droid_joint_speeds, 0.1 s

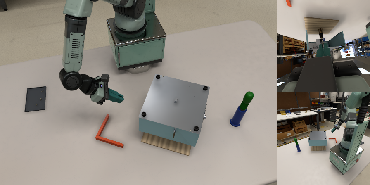R joints 44 44 4 105 41 67 30, 391 -178 211, 13 75 -65, -99 17 0, 5. Camera 1046 -285 1085, -60 17 -78, 27 96 0

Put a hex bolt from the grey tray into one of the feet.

[-0.21, 0.06, 0.23, -0.13, 0.26, 0.11, 0.20, 1.00]
